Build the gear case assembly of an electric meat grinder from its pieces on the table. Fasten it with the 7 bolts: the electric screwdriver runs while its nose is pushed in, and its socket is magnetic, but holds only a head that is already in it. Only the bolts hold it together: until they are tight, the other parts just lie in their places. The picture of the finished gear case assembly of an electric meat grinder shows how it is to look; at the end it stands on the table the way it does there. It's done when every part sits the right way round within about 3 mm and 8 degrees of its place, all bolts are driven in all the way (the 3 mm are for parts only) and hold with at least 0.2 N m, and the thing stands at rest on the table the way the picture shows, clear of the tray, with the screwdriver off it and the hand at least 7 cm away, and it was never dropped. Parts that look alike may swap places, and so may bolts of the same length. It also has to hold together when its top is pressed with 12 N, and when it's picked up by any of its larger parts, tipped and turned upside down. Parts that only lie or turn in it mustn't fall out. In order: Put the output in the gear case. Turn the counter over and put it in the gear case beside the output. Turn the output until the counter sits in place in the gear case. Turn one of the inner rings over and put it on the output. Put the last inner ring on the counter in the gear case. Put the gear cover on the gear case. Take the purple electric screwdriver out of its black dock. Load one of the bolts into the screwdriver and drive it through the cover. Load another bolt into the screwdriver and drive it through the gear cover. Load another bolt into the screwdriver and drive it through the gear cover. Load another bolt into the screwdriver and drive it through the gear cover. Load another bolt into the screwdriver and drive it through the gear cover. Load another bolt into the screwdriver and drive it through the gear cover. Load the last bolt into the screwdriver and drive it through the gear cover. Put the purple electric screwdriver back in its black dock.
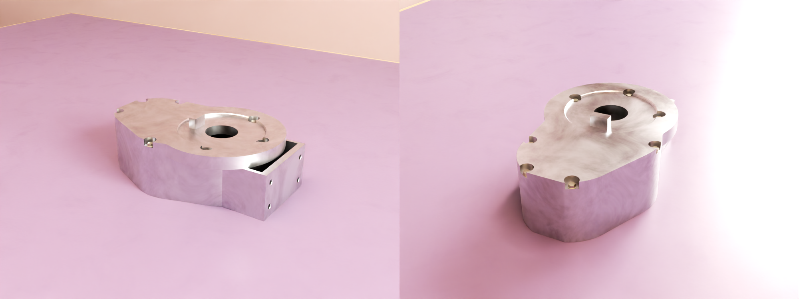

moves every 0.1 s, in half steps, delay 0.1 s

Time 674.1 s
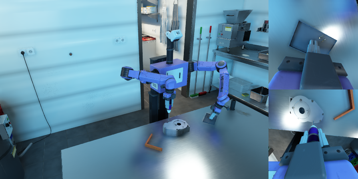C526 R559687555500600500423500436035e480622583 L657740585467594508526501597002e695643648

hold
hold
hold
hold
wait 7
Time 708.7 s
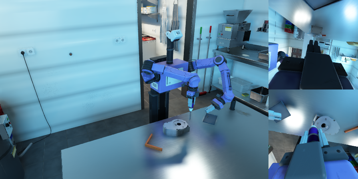C526 R598685549501600501430501428035e518611572 L639712571415548480523500403005e688629645

R440510441
R458510460
R475508477
R488504490
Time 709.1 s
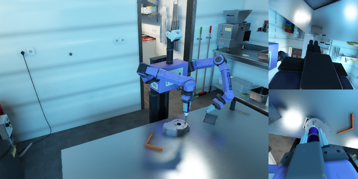C526 R588687539501600501430501428035e512614571 L639712572415548480523500403005e688629645

hold
hold
hold
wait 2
R501496502
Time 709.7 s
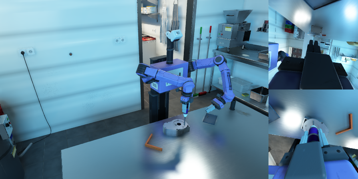C526 R587687538500600501430501428035e511614571 L639712572415548480523500403005e688629645

hold
hold
hold
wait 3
Le508510505
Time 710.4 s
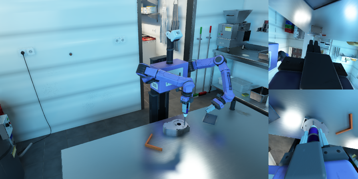C526 R587687539500600501430501428035e511614571 L639712572415548480523500403005e688629645

Le524526519
Le539544532
Le546556539
L501500502500500500500e544562539
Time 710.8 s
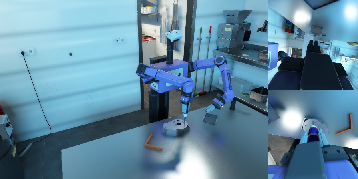C526 R587687539500600501430501428035e511614571 L639712572414548480522500403005e693635649

Le540566539
L502500499e533568537
L502498499e528570535
Le522572532
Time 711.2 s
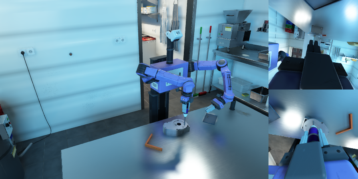C526 R587687539500600501430501428035e511614571 L639712572414548480522500403005e699646655

Le517570530
Re497504499 Le512572528
Le507572525
Le502566523
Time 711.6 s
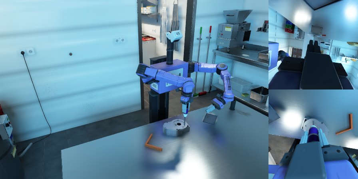C526 R587687539500600501430501428035e511615571 L639712572414548481522500402005e702658661

hold
hold
L500500500
hold
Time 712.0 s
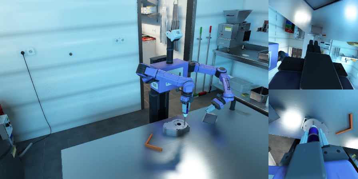C526 R587687539500600501430501428035e511614571 L640712572414548480522500403005e702663662

hold
hold
hold
hold
hold
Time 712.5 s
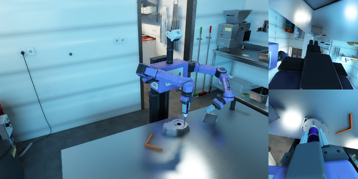C526 R587687539500600501430501428035e511614571 L639712572414548480522500403005e702663662

L501500504501504496500
L503504509501508491500
L509510520503518480500
L514518531503530467500
L521522541502540452500e493464475
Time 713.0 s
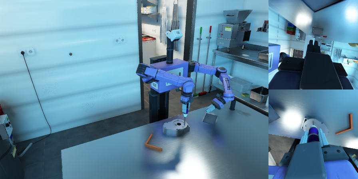C526 R587687539500600501430501428035e511614571 L640713574417554486516500401005e702661660

Re499502503 L528528547500548442500
L533530550498554435500e490454474
Re499506503 L536532551492556431500
L537528548485558431500
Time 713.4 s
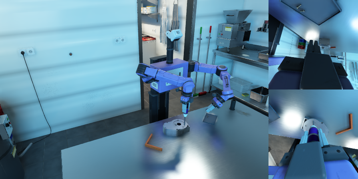C526 R587687539500600501430501428035e511614571 L645718582438579507487498401005e700654657

L539532548482558432500
L538528541476558434500
L536528536471558438500
L534528528464558443500
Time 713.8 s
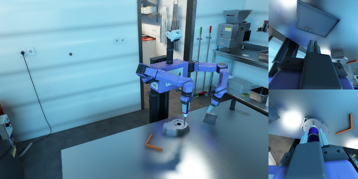C526 R587687539500600501430501428035e511615571 L651724589477597510454498411005e700648657

L528530519459558445500
L521532510459554451500e511508524
L513532502459550457500
L508528497465540468500
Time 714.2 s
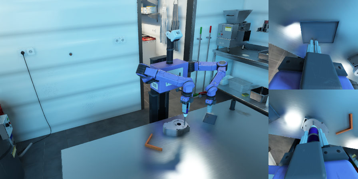C526 R587687539500600501430501428035e511615571 L656730593509599489427499432005e702648661

L502520495473530478500
L501512496484518487500
hold
hold
